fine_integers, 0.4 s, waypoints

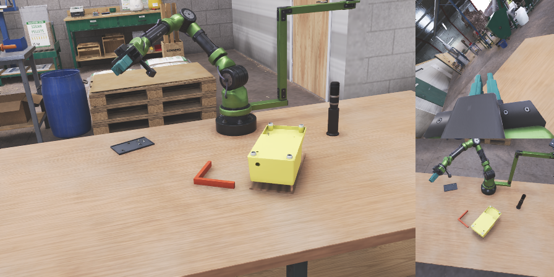R 263 -432 358, 94 -33 -11, -34 -78 -53, 14. Camera 1510 -410 604, -91 17 -38, 21 97 -7
26264,-43151,35825,-20097,9794,-19894,1402

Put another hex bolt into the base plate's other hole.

18028,-45167,25729,-25150,5241,-18955,1402
